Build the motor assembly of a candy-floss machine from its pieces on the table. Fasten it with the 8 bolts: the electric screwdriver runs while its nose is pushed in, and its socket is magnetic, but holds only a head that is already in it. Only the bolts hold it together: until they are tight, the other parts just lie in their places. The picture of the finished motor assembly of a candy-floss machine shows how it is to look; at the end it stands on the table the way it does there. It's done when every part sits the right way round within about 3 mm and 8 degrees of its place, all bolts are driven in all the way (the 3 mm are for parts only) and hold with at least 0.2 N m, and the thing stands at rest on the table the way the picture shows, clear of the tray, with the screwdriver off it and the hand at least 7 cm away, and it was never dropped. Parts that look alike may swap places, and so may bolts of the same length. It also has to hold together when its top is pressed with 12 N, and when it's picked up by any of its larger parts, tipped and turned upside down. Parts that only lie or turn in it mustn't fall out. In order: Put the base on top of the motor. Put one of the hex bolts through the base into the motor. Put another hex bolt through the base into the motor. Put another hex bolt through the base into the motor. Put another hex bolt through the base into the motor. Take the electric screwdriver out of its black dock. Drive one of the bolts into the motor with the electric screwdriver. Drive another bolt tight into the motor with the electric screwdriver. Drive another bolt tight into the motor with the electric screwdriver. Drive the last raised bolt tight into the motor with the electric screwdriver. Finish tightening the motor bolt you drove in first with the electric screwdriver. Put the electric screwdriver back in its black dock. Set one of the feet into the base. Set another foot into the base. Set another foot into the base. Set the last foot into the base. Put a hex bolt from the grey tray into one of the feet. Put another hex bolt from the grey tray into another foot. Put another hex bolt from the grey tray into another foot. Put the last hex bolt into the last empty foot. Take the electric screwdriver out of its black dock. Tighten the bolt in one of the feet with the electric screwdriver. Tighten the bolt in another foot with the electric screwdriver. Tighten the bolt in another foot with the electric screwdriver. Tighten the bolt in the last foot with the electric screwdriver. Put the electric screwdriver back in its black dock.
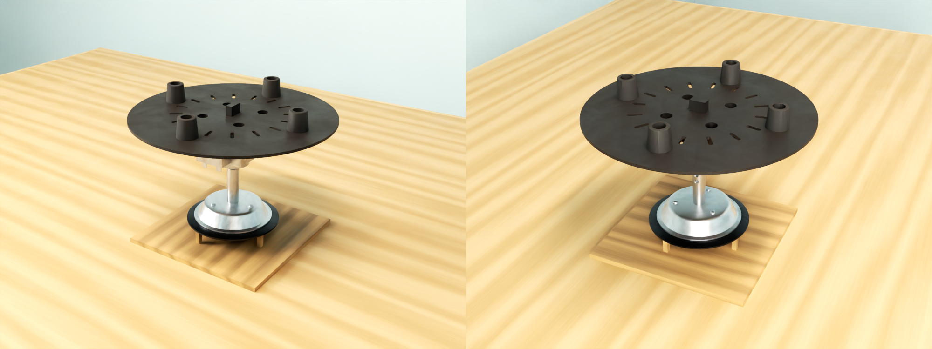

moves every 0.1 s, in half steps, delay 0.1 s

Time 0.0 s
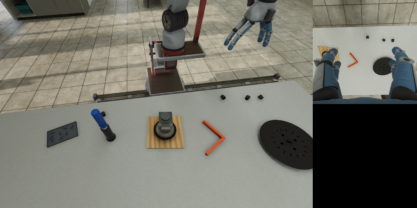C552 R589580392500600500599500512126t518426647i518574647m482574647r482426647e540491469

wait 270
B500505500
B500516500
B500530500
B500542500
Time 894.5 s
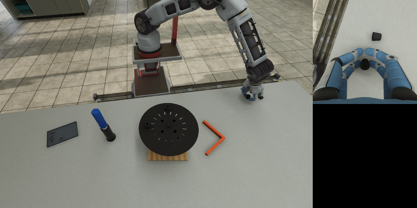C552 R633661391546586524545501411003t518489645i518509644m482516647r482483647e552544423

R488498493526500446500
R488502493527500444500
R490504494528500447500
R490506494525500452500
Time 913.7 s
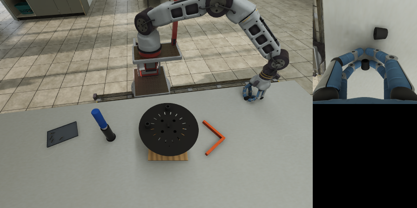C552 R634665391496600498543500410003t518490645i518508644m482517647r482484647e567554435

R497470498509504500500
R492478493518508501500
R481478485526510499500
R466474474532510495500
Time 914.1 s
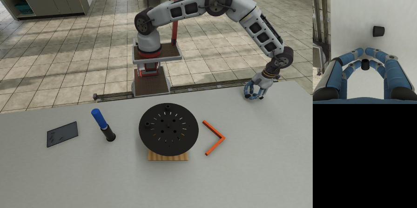C552 R633660391495600507540508409003t518490645i518508644m482517647r482484647e564554431

R447464463534510492500
R433460456535512487500
R423456450532512484500
R416458446530510480500
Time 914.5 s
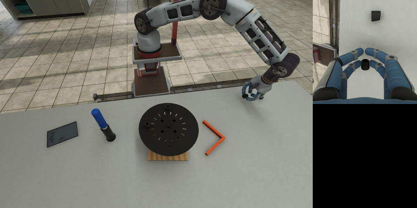C552 R621651383504595531533528410003t518490645i518508644m482517647r482484647e553551419

R414456445526508478500
R412456444524508477500
R412454444521508475500
R412456444519508474500
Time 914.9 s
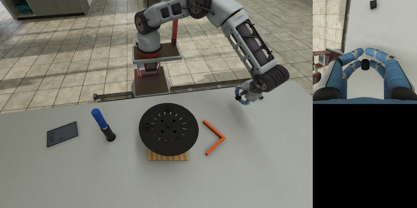C552 R603641371522585548533539414003t518490645i518508644m482517647r482484647e537546409

R413458447515508474500
R415462448513508473500
R415462448510508469500
R412464448509510468500
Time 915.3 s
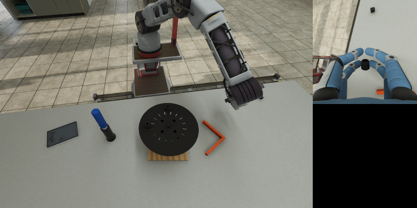C552 R585632360542573554537541416003t518490645i518508644m482517647r482484647e520543401

R409462446506510469500
R408462444504510468500
R408466444503510465500
R411472446500512463500
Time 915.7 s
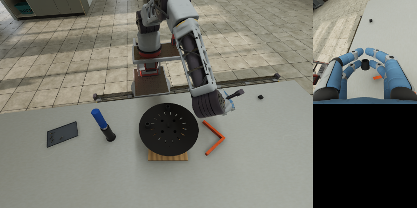C552 R565623347562558553539535415003t518490645i518508644m482517647r482484647e504544395

R417476451497514464500
R422474454495514465500
R428476457492514466500
R433482460490514465500
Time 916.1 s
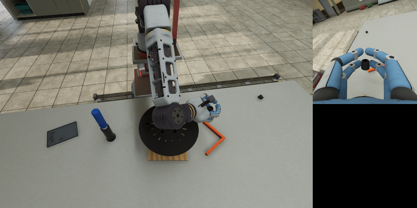C552 R548617336581540544538522410003t518490645i518508644m482517647r482484647e489547391

R440486464489514466500
R447492468486514467500
R452494471487512474500
R452500471493510484500
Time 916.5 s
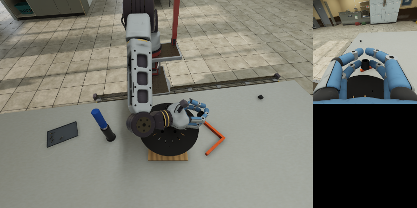C552 R536614328592522532532504405003t518490645i518508644m482517647r482484647e479552389

R457506474496504491500
R469520482
R484520491
R495508497
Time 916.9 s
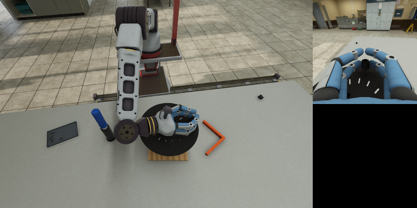C552 R528616323594517529529500404003t518490645i518508644m482517647r482484647e475558387

hold
hold
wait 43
R500502500
R500510500
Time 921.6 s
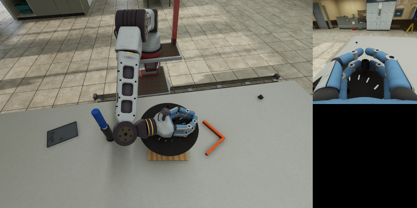C552 R528616323594517529529500404003t518490645i518508644m482517647r482484647e475559387

R500518500501500503500
R500520500
R500514500
R500510500
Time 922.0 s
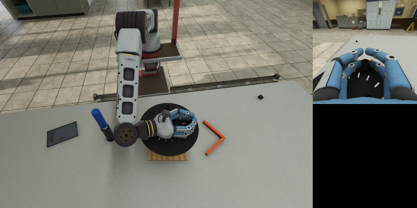C552 R528620323594518529529501404003t518490645i518508644m482517647r482484647e475560386

hold
Rt500497501i500503501m500494498r500505498
Rt500492501i500509502m500500499r500499499
Rt500488502i500514503m500505500r500494500
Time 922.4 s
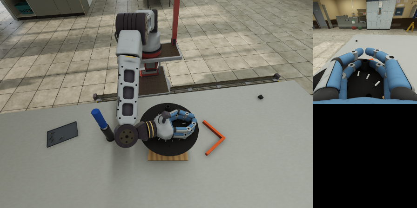C552 R528621323594518529529501404005t518488645i518510644m482517647r482484647e475561386

Rt500490501m500506500r500493500
hold
Ri500503500r500497500
hold
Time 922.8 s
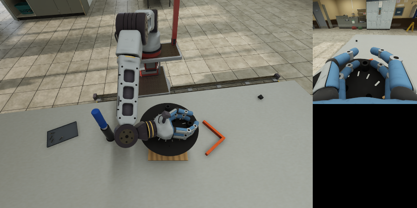C552 R528621323594518529529501404029t518477646i518522647m482523647r482477647e475561386

hold
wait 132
R500496500t500498500i500502500m500502500r500498500
R500484500t500497500i500503500m500503500r500497500
R500472500
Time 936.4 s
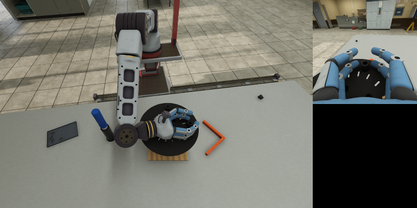C552 R528619323594518529529501404033t518475646i518524647m482525647r482475647e475560386

R500468500m500501500r500499500
R500472500
R500482500
hold
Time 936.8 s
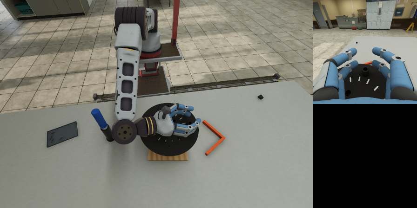C552 R528613323594519529529501404036t518474646i518526647m482526647r482474647e475556387

hold
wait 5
B500502500
B500511500
B500526500
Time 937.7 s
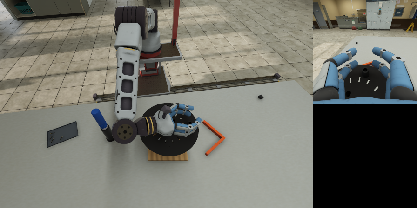C552 R529613323594518529529501404036t518474646i518526647m482526647r482474647e477556388

B500538500
B500540500
B500530500
B500513500
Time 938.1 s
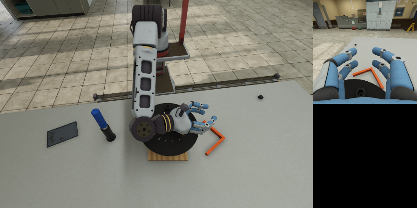C552 R545614325594519529530501404036t518474646i518526647m482526647r482474647e492556389

hold
hold
hold
hold
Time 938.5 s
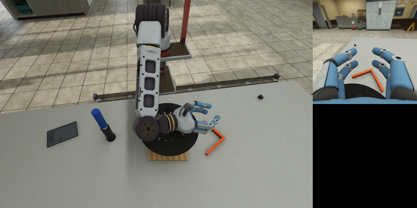C552 R545614325594518529529501404036t518474646i518526647m482526647r482474647e492556389

hold
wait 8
R502500501
R516496509
R531492518503500502500
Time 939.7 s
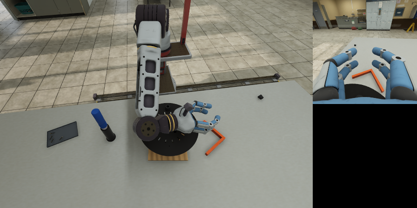C552 R546613326594518529529501404036t518474646i518526647m482526647r482474647e493555390

R540494523515496515500
R543502522529492530500
R553506525537490541500
R562508533538492547500
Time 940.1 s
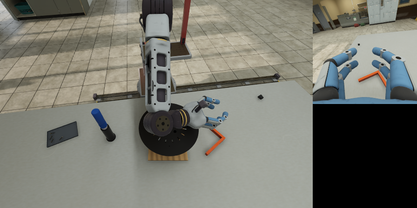C552 R556614331588530538531524408036t518474646i518526647m482526647r482474647e500551391

R574512539536496550500
R583518544535498552500
R593520550531500552500
R598522550523502552500
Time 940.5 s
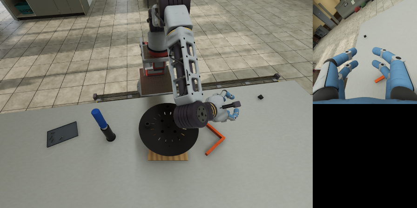C552 R573618341571549550517557419036t518474646i518526647m482526647r482474647e515547395

R596524549520504550500
R593524547517506548500
R593524547513508546500
R594524548507510545500
